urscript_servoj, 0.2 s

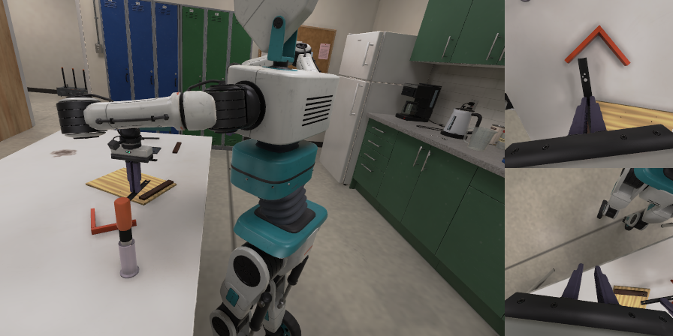R joints 128 43 -126 117 -69 71 -131, 400 -198 253, 1 0 -100, -22 98 0, 27. L joints 78 42 -96 91 81 -77 -7, 485 222 81, -1 0 -100, 84 54 -1, 7. Torso joints 400. Base. Camera -340 669 578, 52 -75 -40, -79 -60 11
servoj([2.2257, 0.7538, -2.2004, 2.0360, -1.2101, 1.2470, -2.2876]) # right
rq_move(200) # right
servoj([1.3695, 0.7313, -1.6807, 1.5884, 1.4163, -1.3419, -0.1150]) # left
rq_move(241) # left
set_torso([0.400])
set_base([0.000, 0.000, 0.0000])

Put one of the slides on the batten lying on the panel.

servoj([2.2255, 0.7559, -2.2006, 2.0359, -1.2097, 1.2466, -2.2898]) # right
servoj([1.3659, 0.5951, -1.6665, 1.5007, 1.4107, -1.3531, -0.1960]) # left
rq_move(255) # left
set_base([0.000, 0.000, 0.0003])
